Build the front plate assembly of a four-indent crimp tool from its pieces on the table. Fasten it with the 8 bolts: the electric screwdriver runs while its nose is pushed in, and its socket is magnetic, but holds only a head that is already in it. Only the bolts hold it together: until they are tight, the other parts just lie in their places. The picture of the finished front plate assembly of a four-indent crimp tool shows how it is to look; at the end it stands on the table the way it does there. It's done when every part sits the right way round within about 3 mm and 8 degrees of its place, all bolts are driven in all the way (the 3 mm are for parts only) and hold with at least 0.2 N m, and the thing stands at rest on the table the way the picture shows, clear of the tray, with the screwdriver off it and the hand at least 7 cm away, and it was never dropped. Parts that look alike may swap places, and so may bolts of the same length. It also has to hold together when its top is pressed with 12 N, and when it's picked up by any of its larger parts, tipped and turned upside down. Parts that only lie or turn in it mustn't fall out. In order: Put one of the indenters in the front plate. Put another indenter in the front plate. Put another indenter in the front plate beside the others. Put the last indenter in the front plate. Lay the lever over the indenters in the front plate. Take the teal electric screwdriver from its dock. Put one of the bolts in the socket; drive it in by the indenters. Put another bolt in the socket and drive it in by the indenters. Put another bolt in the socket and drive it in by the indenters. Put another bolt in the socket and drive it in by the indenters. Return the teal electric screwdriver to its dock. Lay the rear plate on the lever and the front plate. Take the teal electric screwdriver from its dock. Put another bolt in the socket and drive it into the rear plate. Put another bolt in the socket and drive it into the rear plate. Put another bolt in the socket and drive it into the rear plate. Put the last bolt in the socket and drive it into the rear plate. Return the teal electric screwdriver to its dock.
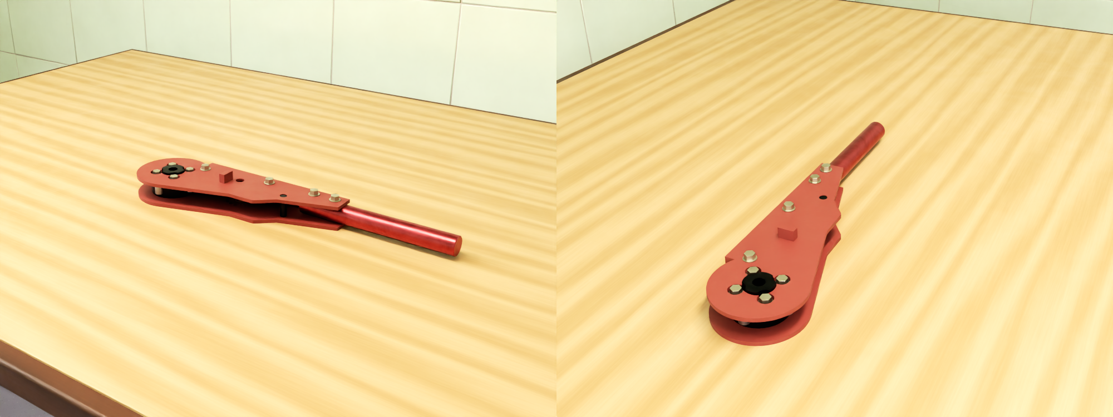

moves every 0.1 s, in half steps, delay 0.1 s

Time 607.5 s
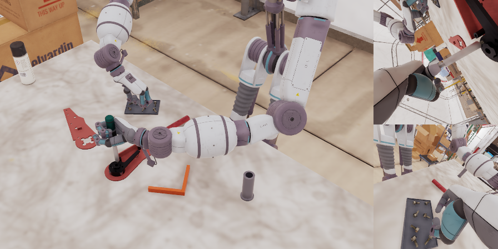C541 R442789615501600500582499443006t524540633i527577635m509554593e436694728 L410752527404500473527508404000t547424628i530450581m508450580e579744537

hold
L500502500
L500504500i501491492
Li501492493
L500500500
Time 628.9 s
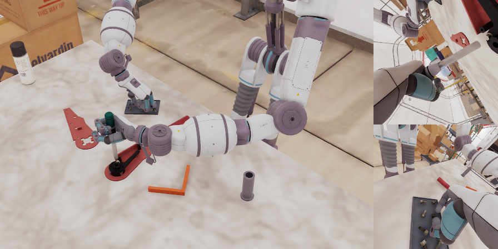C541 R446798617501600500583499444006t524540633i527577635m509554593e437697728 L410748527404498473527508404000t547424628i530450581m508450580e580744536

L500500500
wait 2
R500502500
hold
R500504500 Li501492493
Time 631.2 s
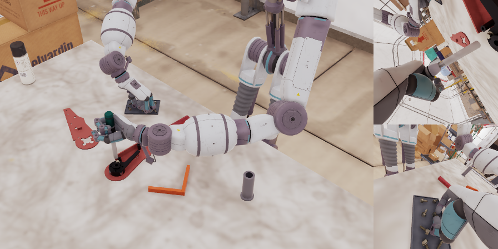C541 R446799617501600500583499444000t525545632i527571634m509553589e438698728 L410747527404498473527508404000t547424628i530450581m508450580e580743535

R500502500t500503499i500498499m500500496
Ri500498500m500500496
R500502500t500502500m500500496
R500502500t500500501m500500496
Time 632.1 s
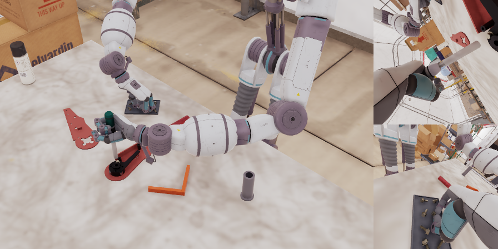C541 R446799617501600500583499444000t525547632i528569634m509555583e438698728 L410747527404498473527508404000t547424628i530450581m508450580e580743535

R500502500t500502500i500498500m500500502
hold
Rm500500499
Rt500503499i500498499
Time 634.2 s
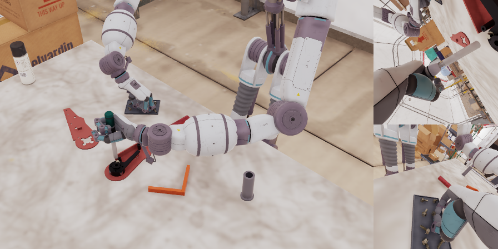C541 R446799617501600500583499444000t524549632i528568635m509556579e440702729 L410747527404498473527508404000t547424628i530450581m508450580e580743535

R500472500t502511495
R500460500t502512495i501488493
R501446497501504497500t503512494m500500501
R498438494504512494500i503487492
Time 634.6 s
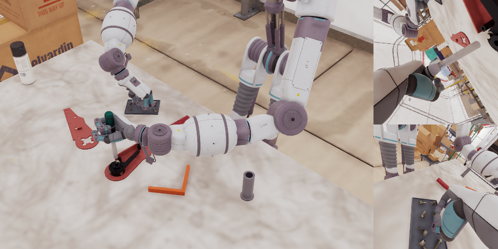C541 R446793617501600500583499444000t524550632i527568635m509555581e439698731 L410747527404498473527508404000t547424628i530450581m508450580e580743535

R496446489508520488500t503513493
R492466484513528482500i503486491
R492482479514532480500t503514493m500500499
R490484478512534481500t503514492i503485490
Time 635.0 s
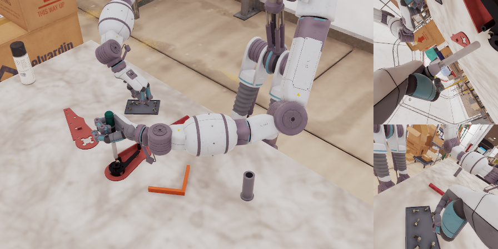C541 R445784615511599506572496431000t524550632i528568635m509555581e438696730 L410747527404498473527508404000t547424628i530450581m508450580e580743535

R490484478512532481500t504515492
R490486480512532481500i503484489m500500499
R493488481512534481500t503516491 Li500492494
R494486483512534481500t504516491i503483489
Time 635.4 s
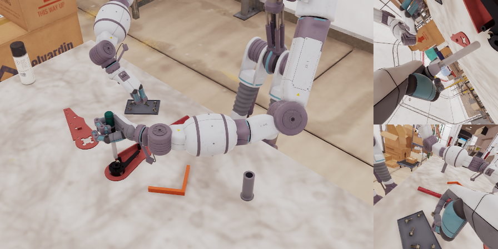C541 R444780611526596510554494416000t524550632i528568635m509555580e437697728 L410747527404498473527508404000t547424628i530450581m508450580e580743535

R491486482512534481500m500501499 Lm500496498
R491486482512532481500
R492486484509532479500 Li501492493
R492486484509534479500 Lm500497497
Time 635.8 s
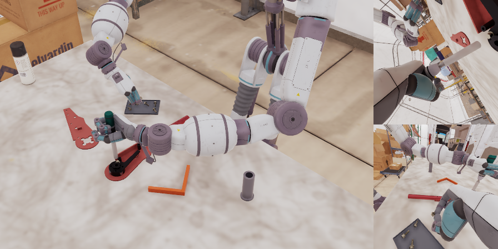C541 R443777607542590511532497405000t524550632i528568635m509556579e437697728 L410747527404498473527508404000t547424628i529450581m507450581e580743535

R492486486507534478500 Li502492493
R492486486504534477500
R491488486502534478500
R492488484500534478500
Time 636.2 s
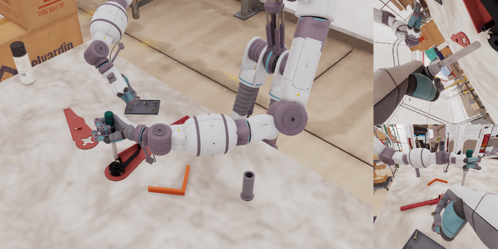C541 R442774604557582503508498400000t524550632i528568635m509556579e438697730 L410747527404498473527508404000t547424628i530450581m507450580e580743535

R492486486498534477500
R493488488496534478500
R493490488494534479500
R495490487491532478500 Lm500498496
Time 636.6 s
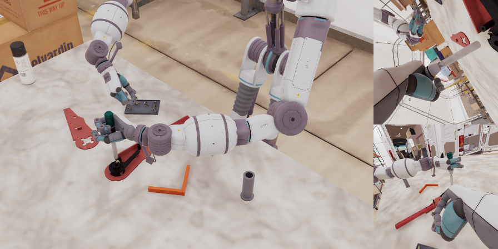C541 R441771600568572487484498401000t524550632i528568635m509556579e440697734 L410747527404498473527508404000t547424628i530450581m507450580e580743535

R497490486491532478500
R497488486493534477500
R498488488493534477500
R496488489491534478500 Lm500497497
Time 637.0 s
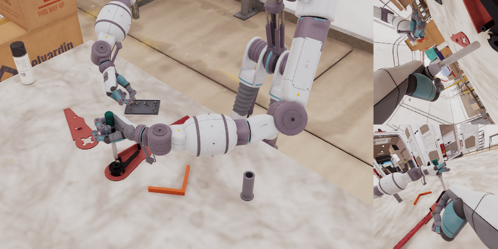C541 R440768596574561470464498407000t524550632i528568635m509556579e442698737 L410747527404498473527508404000t547424628i530450581m507450580e580743535

R498488488490534480500
R499488485490534480500
R501488485488534481500i504483488 L500488500
R501488485485534482500 L500476500
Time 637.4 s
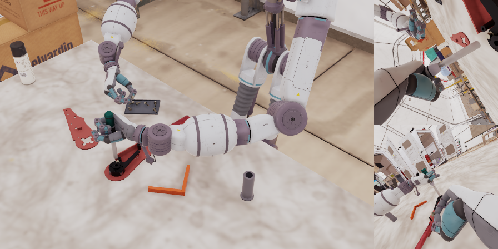C541 R439765592572546447440500420000t524550632i528568635m509556579e447700743 L410747527404498473527508404000t547424628i530450581m508450580e580743535

R501488487483534483500e545542523 L501454504
R501488487481534484500 L504438511m500497498
R501488485480534486500 L508428531
R503494486481534488500 L513432557
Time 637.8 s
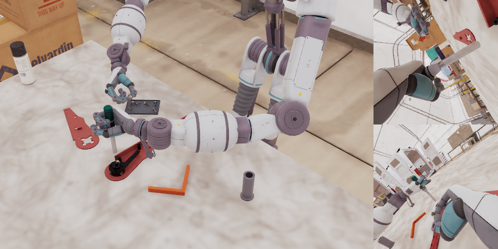C541 R439761588561530427423500436000t524550632i528568635m509556579e458711747 L410737528404498473527508404000t547424628i530450581m508450580e582738529

R501490487479534489500 L515428573502500499500
R501488487477534490500 L515422578
R503490486477534490500 L515424578
R503490484479534491500 L516430577
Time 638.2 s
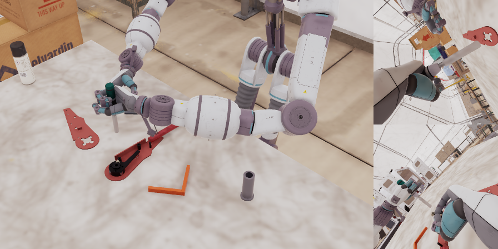C541 R438758585544515411411499455000t524550632i528568635m509556579e480731747 L413722543404498472528508404000t547424628i530450581m508450580e584727516

R503490484479534491500 L519434574
R502488482479532491500 L521434571501502497500e471370423
R504490483479532491500 L520434569e465376441
R504488481477532491500 L516438571e460382455
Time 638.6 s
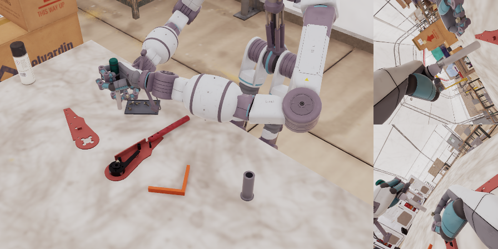C541 R437756582524500403403501476000t524550632i528568635m509556579e507751738 L417709559404499472528509404000t547424628i530450581m507450580e579703501

R504488483479530491500 L515448563e461402470
R503490486485526493500 L512486549e474452488
R502496489490518495500 L508518531
R502496493493510498500 L501526515e497518508
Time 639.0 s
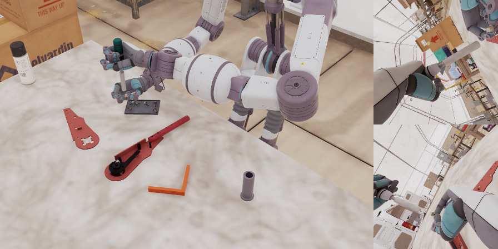C541 R437754579504487401400505495000t524550632i528567635m509556579e531762722 L420703570404499473527509404000t547424628i530450581m507450580e574692498

L500520504
R500500500 L498514501
Rt505516491
hold
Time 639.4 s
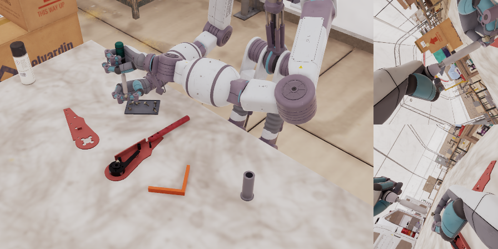C541 R437753578502485401400505498000t524550632i528567635m509556579e533763720 L420706571404499473527509404000t547424628i530450581m507450580e574695499

hold
hold
hold
Lm501498497
hold
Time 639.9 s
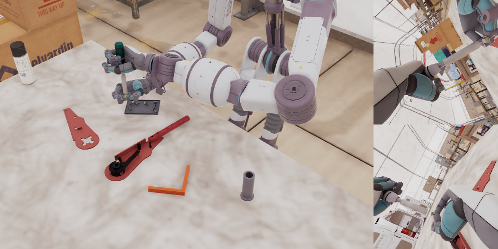C541 R437753578502485401400505498000t525550632i528567635m509556579e533763720 L420706571404499473527509404000t547424628i530450581m508450580e574695499

hold
hold
Lm500497497
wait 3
Lm499497497
hold
hold
Rt503516491
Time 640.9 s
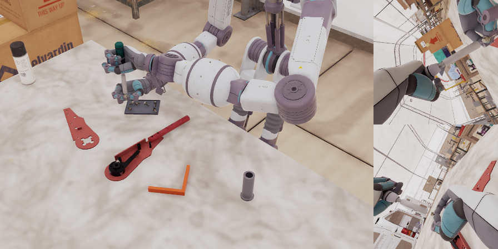C541 R437753578502485401400505497000t525550632i528567635m509556579e533763720 L420706571404499473527509404000t547424628i530450581m507450580e574695499

Lm500497498
Li500492493
hold
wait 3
Li502492493
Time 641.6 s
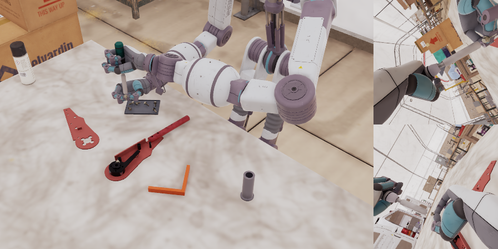C541 R437753578502485401400505497000t525550632i528567635m509556579e533763720 L420706571404499473527509404000t547424628i529450581m507450580e574695499

Lm501498497
hold
hold
hold
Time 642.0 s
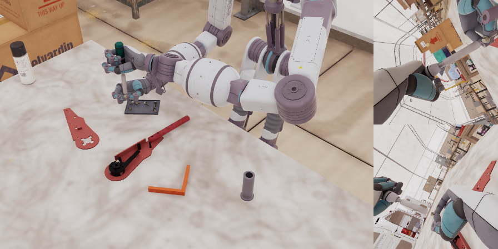C541 R437753578502485401400505497000t525550632i528567635m509556579e533763720 L420706571404499473527509404000t547424628i530450581m508450580e574695499

hold
hold
hold
hold
hold
Lm499497497
hold
Rt503516492
hold
Ri504483487
hold
hold
hold
Lm501497498
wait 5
Lm500498497
Ri504482487
hold
hold
hold
hold
Lm499497498
hold
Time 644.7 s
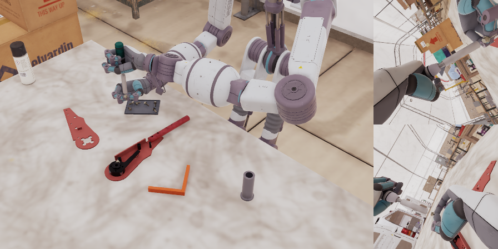C541 R437753578502485401400505497000t525550633i528568635m509556579e533763720 L420706571404499473527509404000t547424628i530450581m508450580e574695499

Rt503515492
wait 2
Lm500498497
hold
Li501491494
hold
Lm501498497
Lt499497498
hold
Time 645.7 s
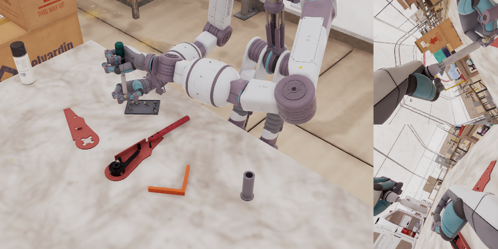C541 R437753578502485401400505497000t525550633i528567635m509556579e533763720 L420706571404499473527509404000t547423628i530450581m508450580e574695499

hold
Li501492493
hold
hold
hold
Lm500497498
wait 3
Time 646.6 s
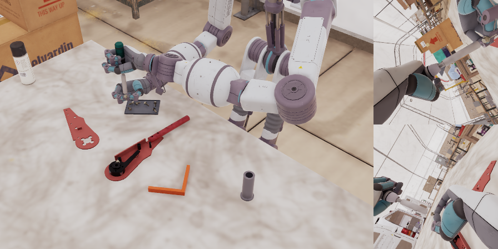C541 R437753578502485401400505497000t525550633i528567635m509556579e533763720 L420706571404499473527509404000t547423628i530450581m507450580e574695499

Lm499498497
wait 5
Lm501498498
Ri504482486
hold
hold
Rt503514493i504483487 Lm500498497
Rt502511495i503485489
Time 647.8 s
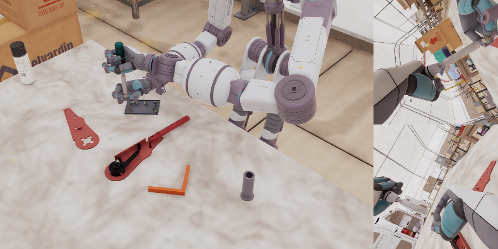C541 R437753578502485401400505497000t525550632i528567635m509556579e533763720 L420706571404499473527509404000t547423628i530450581m508450580e574695499

Rt502509496i503487490m500499501
hold
Rt502507497i503488491m500499502
Rt501505499i502491493m500500502
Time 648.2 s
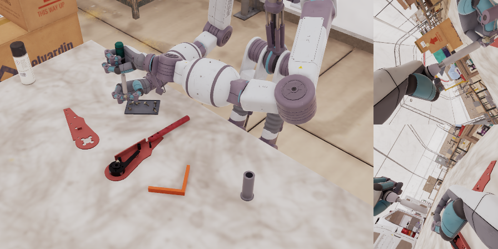C541 R437753578502485401400505497000t525550632i528567635m509555580e533763720 L420706571404499473527509404000t547423628i530450581m508450580e574695499

Rt500502499i501494495m500500503
Rt500501500i501497498m500500504
Rt499500500m500499504
Rm500499504
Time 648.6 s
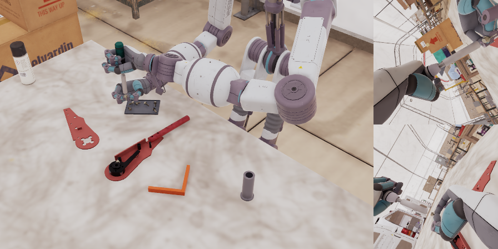C541 R437753578502485401400505497000t525550632i528568635m509555583e533763720 L420706571404499473527509404000t547423628i530450581m508450580e574695499

Rm500500503
Rt500501500
Rm500500502
hold
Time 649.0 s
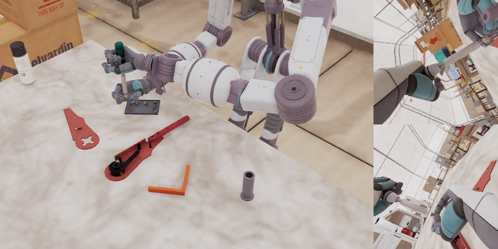C541 R437753578502485401400505497000t525549633i528568635m509554588e533763720 L420706571404499473527509404000t547423628i530450581m508450580e574695499

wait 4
Lm499497498
hold
Li502492493
hold
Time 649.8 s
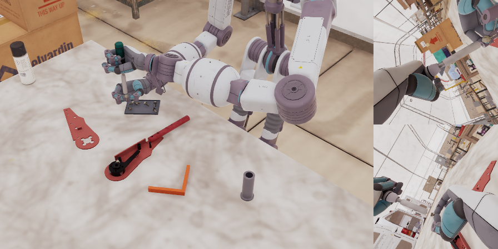C541 R437753578502485401400505497000t525549633i528568635m509554589e533763720 L420706571404499473527509404000t547423628i530450581m507450580e574695499

L500502500502500499500e497496499
L500504500
L501506502m501498497
R500498500 L501504502
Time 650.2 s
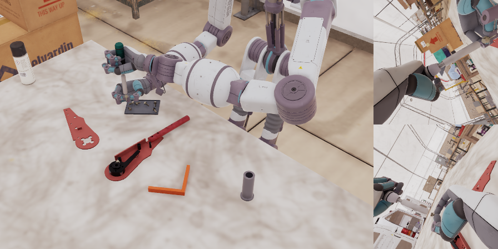C541 R437753578502485401400505497000t525549633i528568635m509554589e533763720 L420707571404499473527509404000t547423628i530450581m507450580e574696500

R500498500 L498506501
L497506499
L500506500i501492493
L503506501
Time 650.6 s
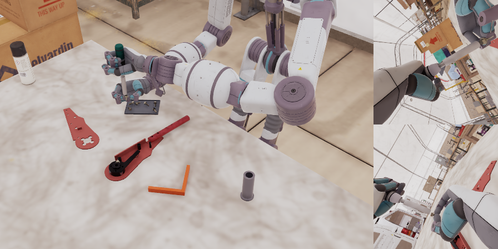C541 R437753578502485401400505498000t525549633i528568635m509554589e533763720 L419708571404499473527509404000t547423628i530450581m508450580e574697500

L503506501
L501504502i500492493
L500504500
L500504500
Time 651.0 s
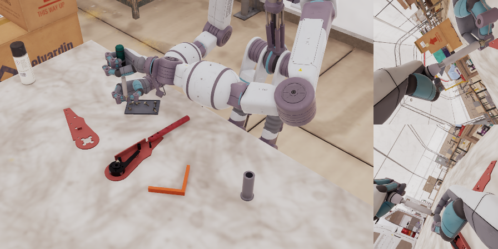C541 R437753578502485401400505498000t525549633i528568635m509554589e533763720 L420709572404499473527509404000t547423628i529450581m508450580e574699501

Rt501502500 L500504500
L500502500
hold
hold
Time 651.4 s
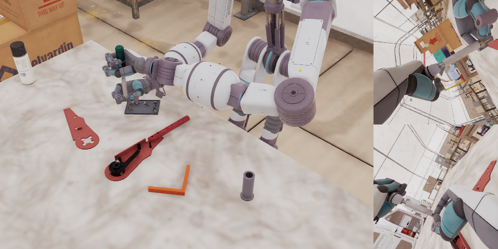C541 R437753578502485401400505498000t525549633i528568635m509554589e533763720 L420710572404499473527509404000t547423628i529450581m508450580e575699501

hold
Lm499498498
Li502492493
hold
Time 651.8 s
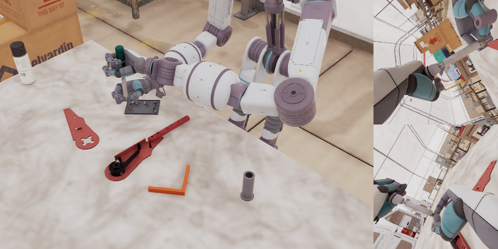C541 R437753578502485401400505498000t525549633i528568635m509554589e533763720 L420710572404499473527509404000t547423628i529450581m507450580e575699501

hold
hold
Lm501498497
Rt501503499i501496498m500500499
Ri501495497
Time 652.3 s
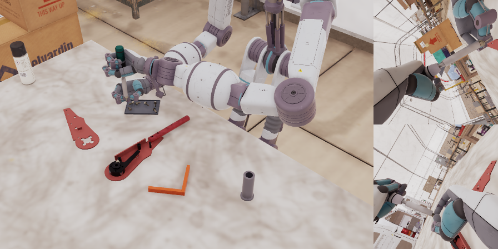C541 R437753578502485401400505498000t525549633i528568635m509554589e533763720 L420710572404499473527509404000t547423628i530450581m507450580e575699501

Rt501504498
Ri501494497m500500499
Rt501505497i501494496
Ri501493496m500500499
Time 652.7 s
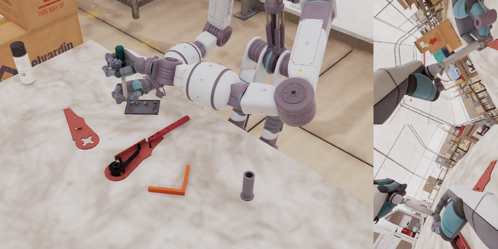C541 R437753578502485401400505497000t525549633i528567635m509554587e533763720 L420710572404499473527509404000t547423628i530450581m508450580e575699501

Li501492493
Rt501506498m500500499 Lm500497498
hold
Rt501507497i501492495
Rm500500499
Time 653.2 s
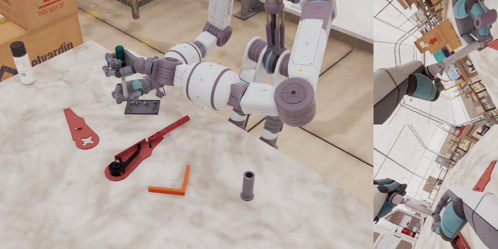C541 R437753578502485401400505497000t525549633i528567635m509554586e533763720 L420710572404499473527509404000t547423628i530450581m508450580e575699501

Rt501508496 Li500492492
Ri502491494m500500499
hold
Rm500500499 Li501492493
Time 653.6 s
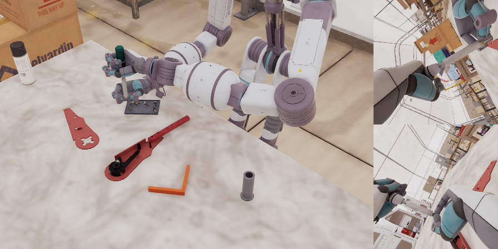C541 R437753578502485401400505497000t525549633i528567635m509554585e533763720 L420710572404499473527509404000t547423628i529450581m508450580e575699501

Rt502509496i502490494
Lm499498497
Rt502510495i502489493m500500499
hold
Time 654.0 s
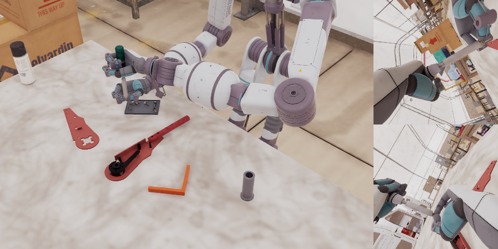C541 R437753578502485401400505497000t525549633i528567635m509554584e533763720 L420710572404499473527509404000t547423628i529450581m507450580e575699501

Rt502511494i502488492
Rm500501499
Rt502512494 Li502492493m501498498
Ri503487492m500501499
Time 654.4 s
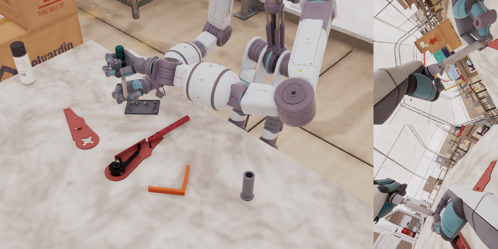C541 R437753578502485401400505497000t525549633i528567635m509555583e533763720 L420710572404499473527509404000t547423628i529450581m507450580e575699501

Rt502513493i503486491m500500499
hold
Rt503514492m500500499
Ri503485490m500500499
